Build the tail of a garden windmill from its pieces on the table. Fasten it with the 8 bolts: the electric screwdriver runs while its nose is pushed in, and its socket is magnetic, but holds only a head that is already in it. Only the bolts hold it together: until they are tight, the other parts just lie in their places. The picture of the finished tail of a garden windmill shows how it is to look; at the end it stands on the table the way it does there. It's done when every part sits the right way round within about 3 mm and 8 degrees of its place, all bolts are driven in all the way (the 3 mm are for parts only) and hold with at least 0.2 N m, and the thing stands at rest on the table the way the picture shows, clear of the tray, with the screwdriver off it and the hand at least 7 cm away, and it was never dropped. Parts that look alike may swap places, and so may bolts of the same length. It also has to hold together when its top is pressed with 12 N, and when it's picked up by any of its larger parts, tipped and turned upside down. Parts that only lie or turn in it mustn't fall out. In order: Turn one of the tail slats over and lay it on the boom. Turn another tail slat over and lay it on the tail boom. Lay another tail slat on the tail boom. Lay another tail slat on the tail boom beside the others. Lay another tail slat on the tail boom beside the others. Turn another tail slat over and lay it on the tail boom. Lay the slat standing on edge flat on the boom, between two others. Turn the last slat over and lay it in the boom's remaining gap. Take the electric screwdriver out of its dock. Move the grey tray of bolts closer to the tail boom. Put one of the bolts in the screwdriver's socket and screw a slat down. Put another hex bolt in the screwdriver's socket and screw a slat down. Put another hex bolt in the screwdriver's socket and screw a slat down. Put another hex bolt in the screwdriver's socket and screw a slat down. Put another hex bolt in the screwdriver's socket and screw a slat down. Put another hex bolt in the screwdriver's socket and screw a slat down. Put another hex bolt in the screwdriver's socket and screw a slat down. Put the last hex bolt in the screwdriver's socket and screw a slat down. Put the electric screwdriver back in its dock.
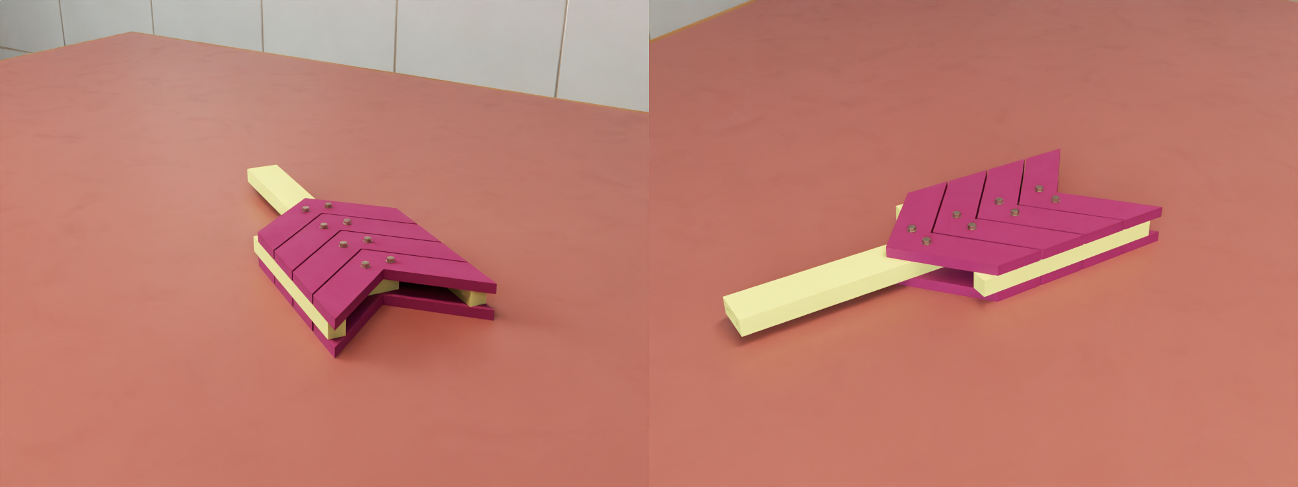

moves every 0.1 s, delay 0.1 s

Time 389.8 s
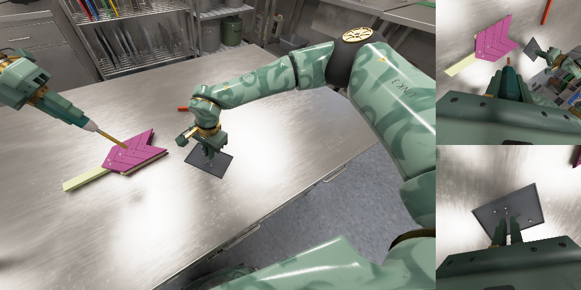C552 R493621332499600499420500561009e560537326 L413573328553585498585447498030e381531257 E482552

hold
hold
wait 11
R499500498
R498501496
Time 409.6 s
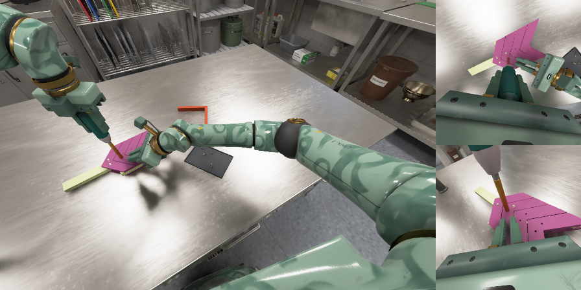C551 R428617329414552503503500600009e545577315 L420584329500600500600500497030e388524264 E482552

hold
L500504500
hold
hold
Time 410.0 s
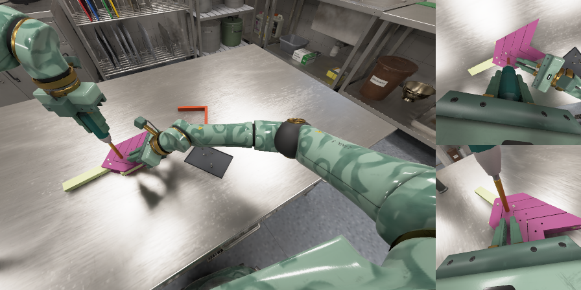C551 R428617329415552503503500600009e545577315 L420585329500600500600500497030e388524264 E482552

hold
L500505500
hold
hold
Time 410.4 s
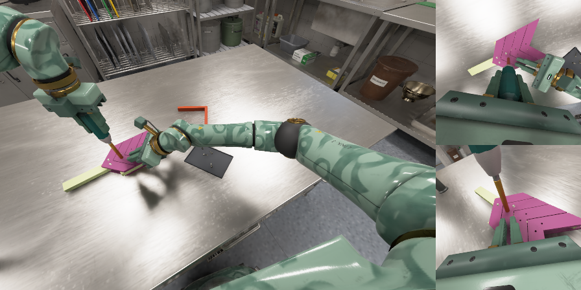C551 R428617329415552503503500600009e545577315 L420585329500600500600500497030e388524264 E482552

hold
hold
hold
hold
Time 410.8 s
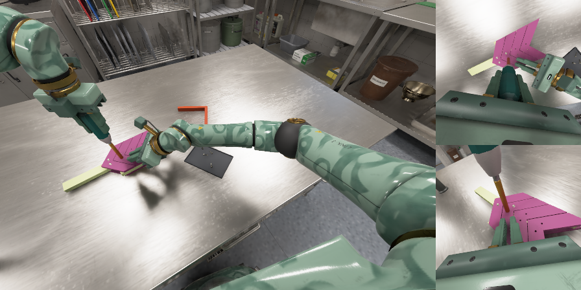C551 R428617329415552503503500600009e545577315 L420585329500600500600500497030e388525264 E482552

hold
L500505500
hold
hold
